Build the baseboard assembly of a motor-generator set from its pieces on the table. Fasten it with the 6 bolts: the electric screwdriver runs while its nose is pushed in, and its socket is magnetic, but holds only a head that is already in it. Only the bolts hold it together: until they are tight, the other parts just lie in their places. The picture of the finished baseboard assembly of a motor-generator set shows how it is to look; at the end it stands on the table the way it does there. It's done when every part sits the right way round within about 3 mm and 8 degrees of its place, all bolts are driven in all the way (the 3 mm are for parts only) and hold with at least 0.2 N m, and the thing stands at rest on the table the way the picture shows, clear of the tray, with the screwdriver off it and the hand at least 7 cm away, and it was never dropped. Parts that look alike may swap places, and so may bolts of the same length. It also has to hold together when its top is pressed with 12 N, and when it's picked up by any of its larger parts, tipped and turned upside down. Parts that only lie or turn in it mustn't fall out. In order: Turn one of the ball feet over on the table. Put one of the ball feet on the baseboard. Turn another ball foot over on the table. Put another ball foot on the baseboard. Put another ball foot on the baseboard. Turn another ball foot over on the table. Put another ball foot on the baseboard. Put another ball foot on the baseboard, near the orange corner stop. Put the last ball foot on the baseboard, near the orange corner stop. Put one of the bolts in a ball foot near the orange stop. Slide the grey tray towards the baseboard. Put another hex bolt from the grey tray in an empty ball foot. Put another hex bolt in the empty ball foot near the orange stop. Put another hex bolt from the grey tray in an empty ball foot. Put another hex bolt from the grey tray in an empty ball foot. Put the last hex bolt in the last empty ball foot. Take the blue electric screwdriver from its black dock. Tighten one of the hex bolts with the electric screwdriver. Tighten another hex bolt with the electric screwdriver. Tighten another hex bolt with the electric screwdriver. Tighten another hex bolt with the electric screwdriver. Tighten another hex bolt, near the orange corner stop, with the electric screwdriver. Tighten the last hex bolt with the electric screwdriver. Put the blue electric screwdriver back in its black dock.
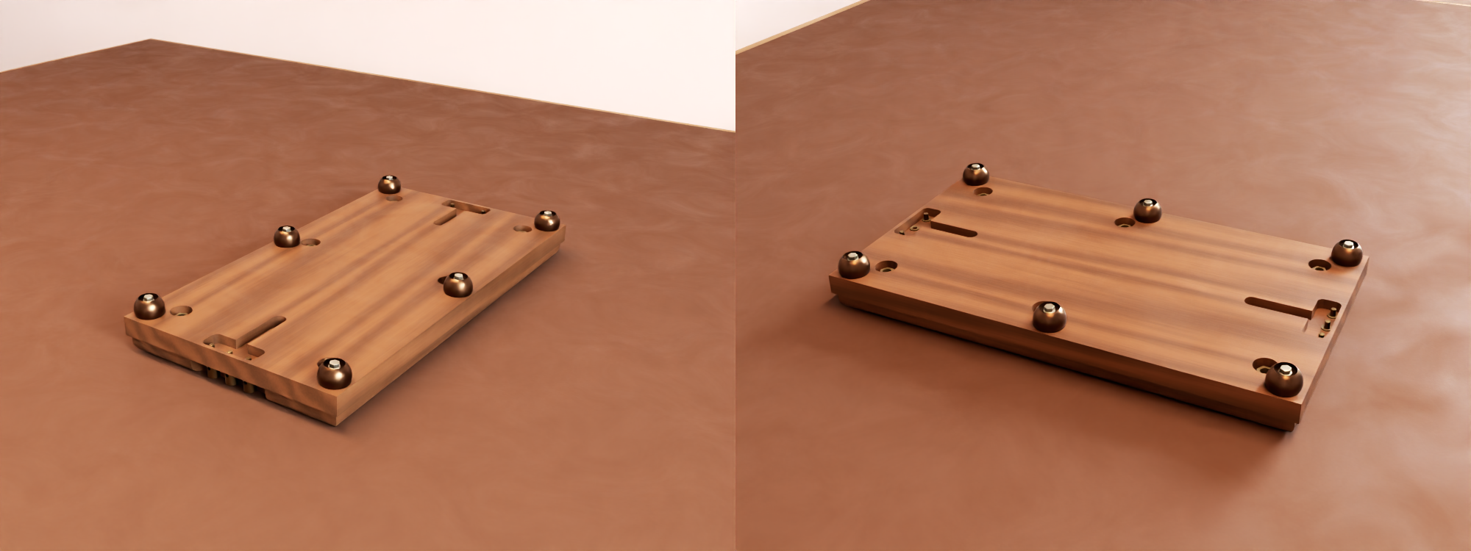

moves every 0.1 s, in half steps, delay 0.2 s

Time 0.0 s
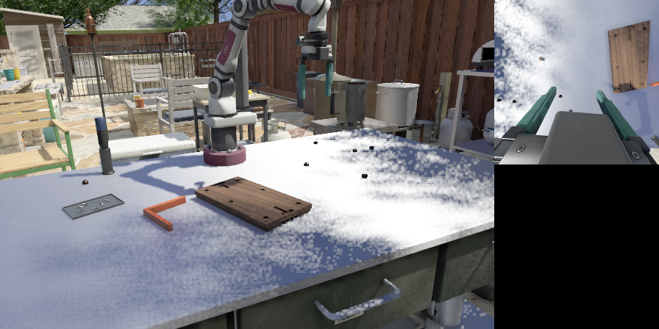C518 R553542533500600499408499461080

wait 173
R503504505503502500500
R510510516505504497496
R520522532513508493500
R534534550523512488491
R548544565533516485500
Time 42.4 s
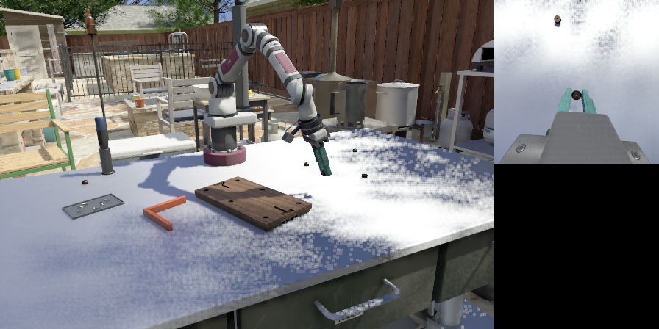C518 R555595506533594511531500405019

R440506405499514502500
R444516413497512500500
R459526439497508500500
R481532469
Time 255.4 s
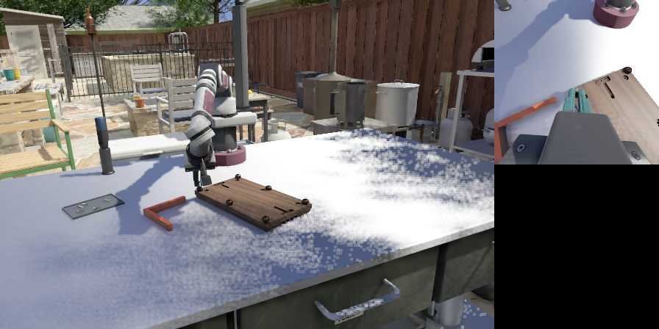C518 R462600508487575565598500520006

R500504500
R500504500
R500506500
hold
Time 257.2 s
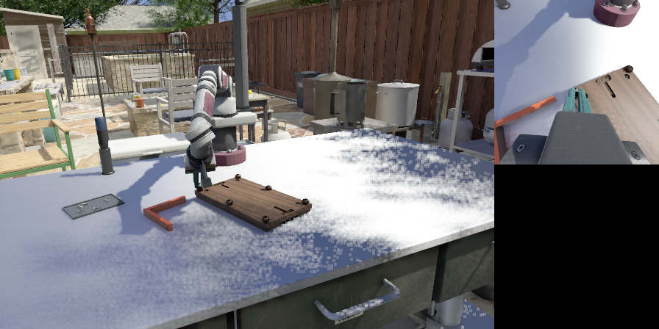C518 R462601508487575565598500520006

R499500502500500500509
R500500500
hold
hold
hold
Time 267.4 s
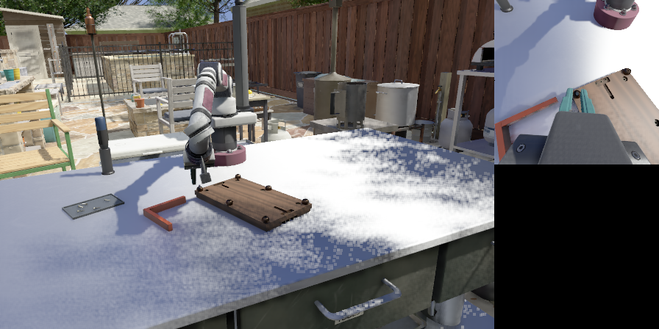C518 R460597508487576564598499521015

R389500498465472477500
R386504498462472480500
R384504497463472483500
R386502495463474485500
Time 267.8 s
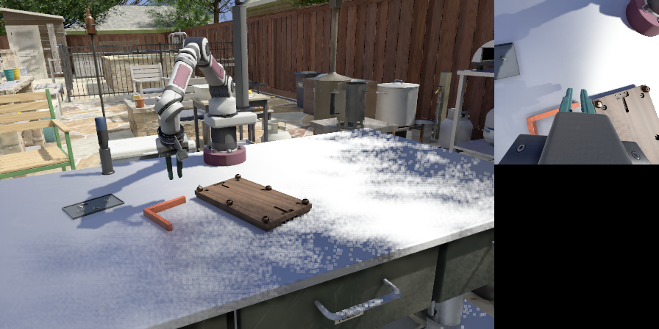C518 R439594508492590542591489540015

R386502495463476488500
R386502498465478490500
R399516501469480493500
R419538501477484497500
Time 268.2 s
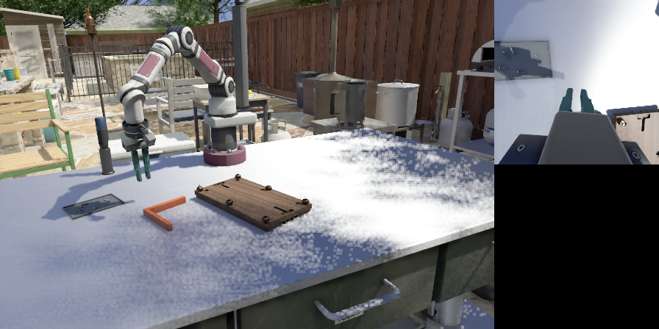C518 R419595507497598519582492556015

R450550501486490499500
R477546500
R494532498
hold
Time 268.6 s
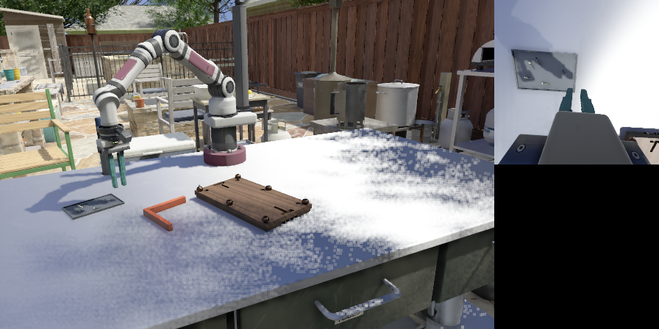C518 R402602507500600502575499566015

R500504500
hold
hold
hold
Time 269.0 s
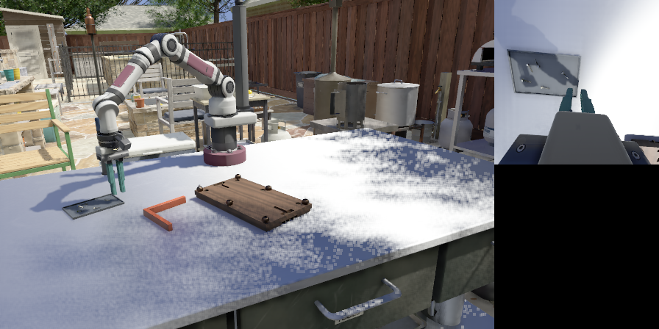C518 R401605507500600501575499566015

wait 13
R500504500
R501516498
R503524500
R503524500
R501520498
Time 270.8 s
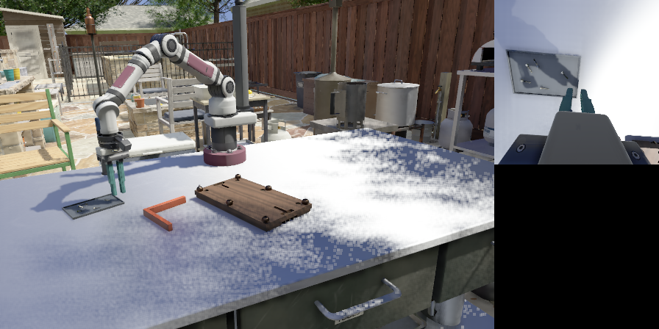C518 R401606507500600501575499566015

R500516500
R500510500
hold
hold
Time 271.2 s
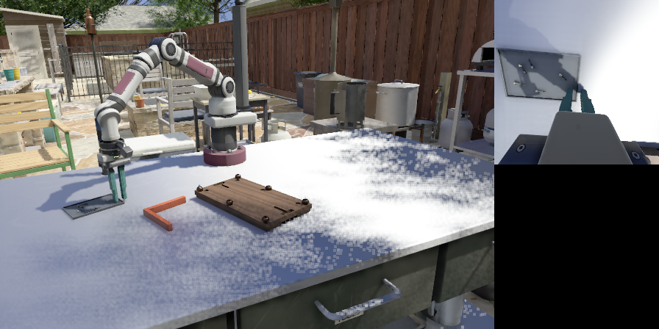C518 R402611507500600501575499566015

R500500500500500500485
hold
hold
hold
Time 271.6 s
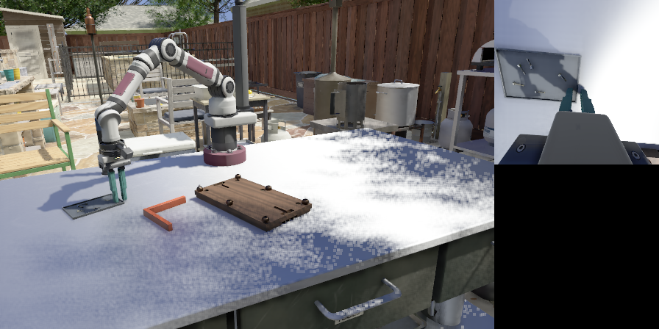C518 R402611507500600501575499566006

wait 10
R501498498500502500500
R504498501500504500500
R510498503500506500500
R518500507500508500500
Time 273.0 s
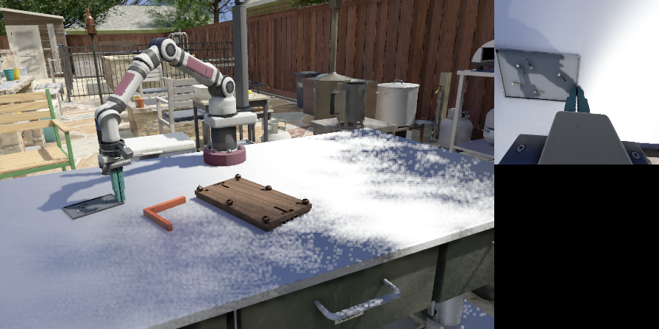C518 R402611507500600501575499566003

R525500507500512500500
R532500511500516497500
R537498512501518496500
R540498514503520497500
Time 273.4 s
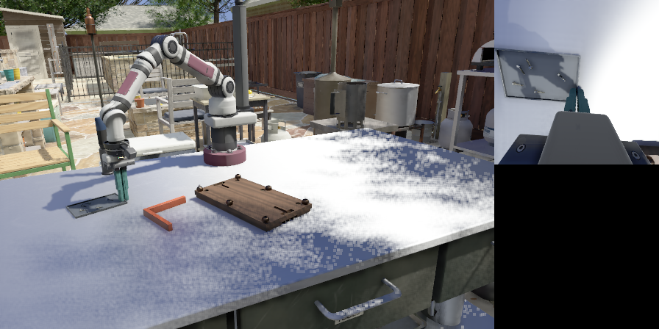C518 R405611508498600501579501562003

R540500514503520500500
R544500515501522498500
R547500518500526497500
R552500519501526496500
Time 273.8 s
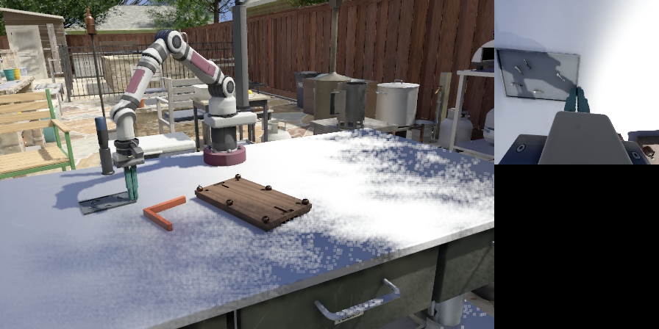C518 R412611510499600501585501552003

R550500517503526497500
R550500517503528497500
R551500516501528498500
R549502516501526498500
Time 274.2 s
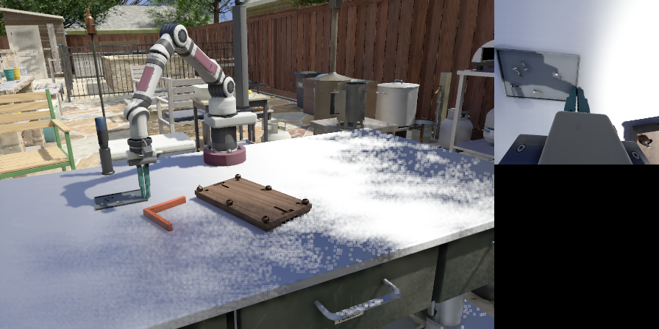C518 R421611513499600501593500538003

R549502516503524497500
R547502518501524496500
R547502518503524497500
R541502516503522497500
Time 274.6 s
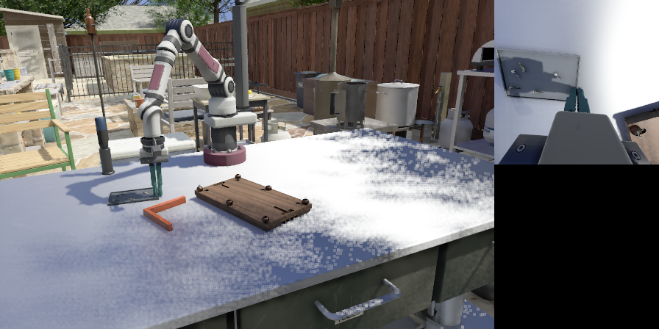C518 R431611515499600500598501521003

R538502513503520497500
R533502514501518496500
R528502513501516496500
R524502512503514497500
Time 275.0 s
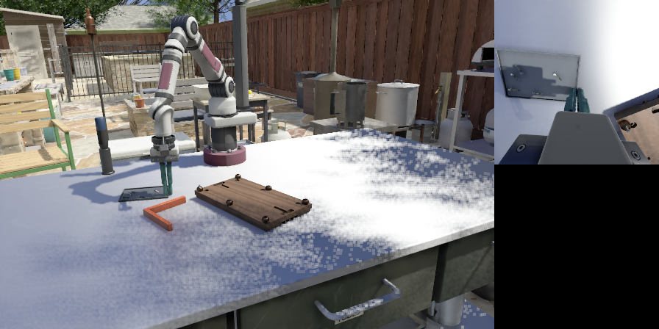C518 R437611517499600500600501510003

R516500505501510498500
R509500505501506498514
R505500504501504498510
hold
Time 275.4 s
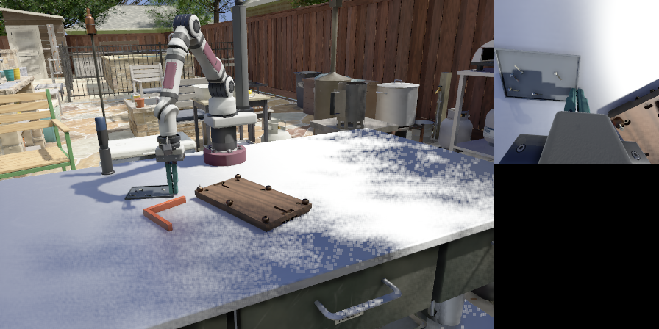C518 R441611519500600501600500503008

hold
hold
hold
hold
hold
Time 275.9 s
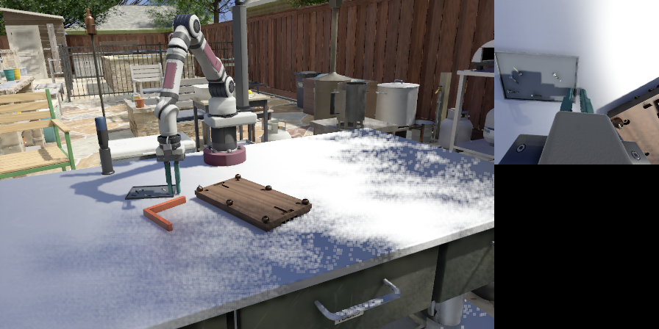C518 R441611519501600501600499502013

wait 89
R501492498
R501480498500500500504
R499458502500498500500
R495434503500496500510
R481430508497482497500
R459446516492464494510
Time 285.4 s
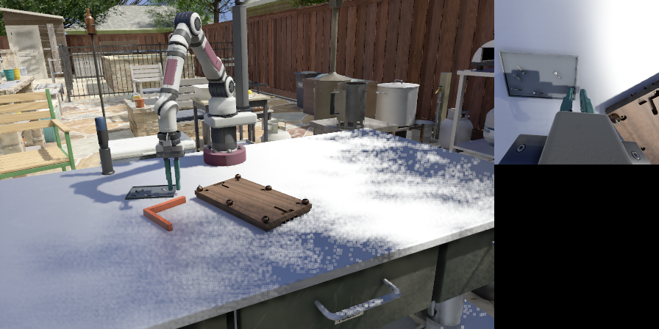C518 R441605519501600501600499503022

R441470525488450493500
R436488528487446494509
R433496528487444494500
R433500526488444496507
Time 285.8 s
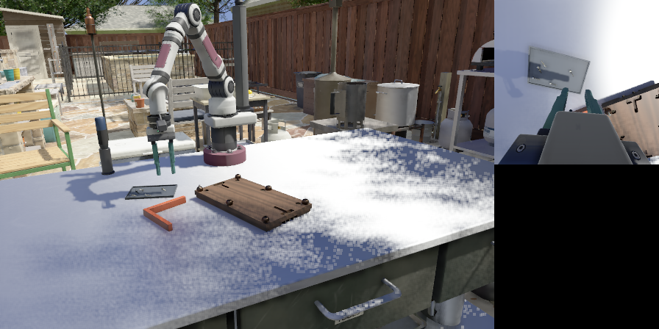C518 R434596522504600496597497524033

R436504525488448496500
R441510525488452496500
R455516520491464498500
R476524511494480501500
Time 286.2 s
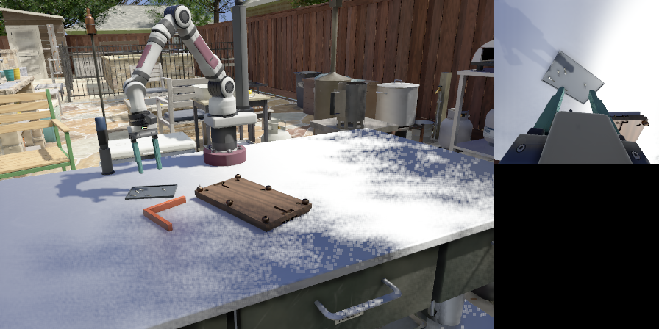C518 R420595527512599489580497559049

R492520504499492502500
R499510502502498501504
hold
hold
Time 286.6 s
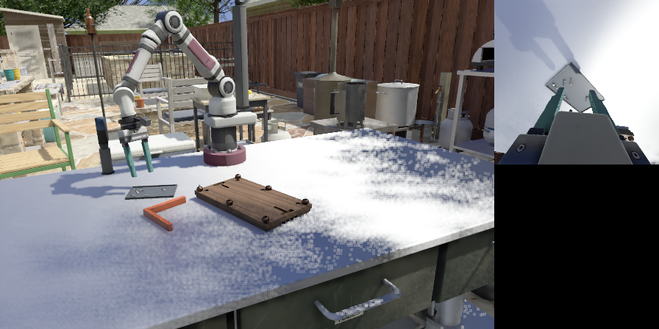C518 R414599529515598487569499573049

R500500500499500502497
hold
R500500500500500500500
R500500500501500498507
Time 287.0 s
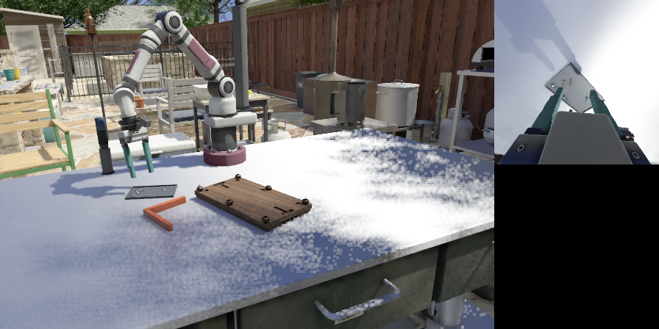C518 R414599529515598487569500573053

hold
hold
hold
hold
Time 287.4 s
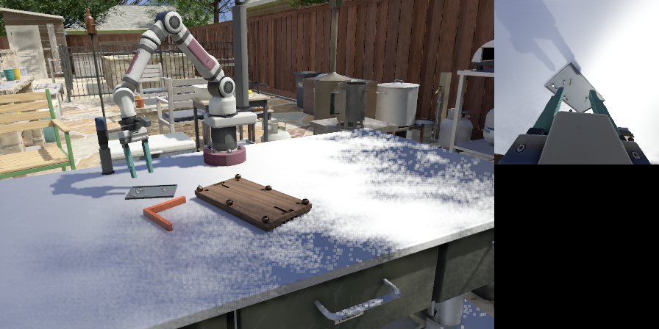C518 R414600529515598487569499573050

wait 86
R500498500498500499503
R504490501495502496500
R514488501489502491491
R529498503478502477500
R539512503466502465480
R543518501462504461500
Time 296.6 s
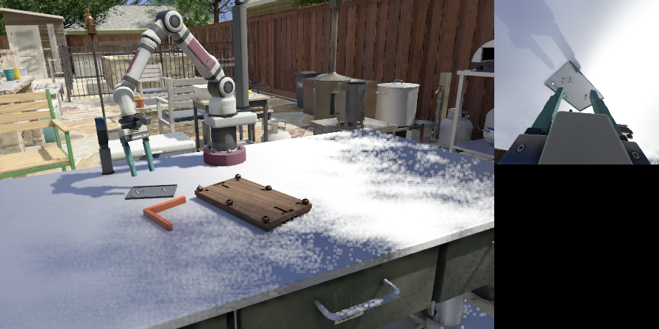C518 R416598529519596482569500572053

R538518500465504464495
R527514501471504472500
R517508501481502482500
hold
